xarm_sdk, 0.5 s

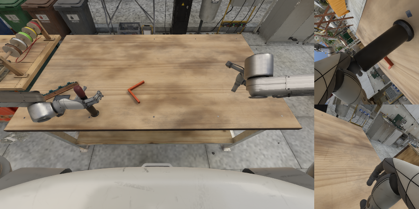R 541 -401 192, 0 0 -100, 71 -70 0, 21, tips 15 25 122, 17 77 123, 7 47 80, -11 44 71. L 550 366 132, 94 -34 -7, 35 93 11, 84, tips 11 -9 137, 25 -111 134, 6 -106 133, -13 -105 130. Base. Head 0 58. Camera 123 0 689, 53 0 -85, 0 -100 0
right.set_servo_cartesian([540.7, -401.2, 192.1, -179.9, -0.1, 45.5])
right.set_gripper_position(171)
right.move_thumb(15.5, 24.9, 122.1)
right.move_index(17.3, 76.7, 123.2)
right.move_middle(6.8, 47.2, 80.0)
right.move_ring(-10.9, 43.6, 71.1)
left.set_servo_cartesian([550.1, 365.6, 131.6, 123.5, 82.6, 103.3])
left.set_gripper_position(689)
left.move_thumb(11.4, -8.6, 137.1)
left.move_index(25.1, -111.3, 134.4)
left.move_middle(6.1, -106.4, 132.9)
left.move_ring(-12.7, -105.3, 129.6)
base.move(0.0, 0.0, 0.0)
head.move(0.0, 58.1)

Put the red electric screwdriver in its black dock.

right.set_servo_cartesian([540.8, -401.2, 192.1, -179.9, 0.0, 45.5])
right.set_gripper_position(169)
right.move_thumb(15.5, 25.3, 122.1)
right.move_index(17.0, 76.9, 123.0)
right.move_middle(6.9, 46.9, 79.3)
right.move_ring(-10.9, 43.8, 71.3)
left.set_servo_cartesian([550.1, 365.7, 131.5, 122.2, 82.6, 102.1])
left.set_gripper_position(850)
left.move_thumb(8.2, 10.2, 132.9)
left.move_index(25.1, -111.6, 135.1)
left.move_middle(6.3, -112.8, 135.4)
left.move_ring(-10.9, -112.6, 131.8)
base.move(0.0, -0.2, 0.0)
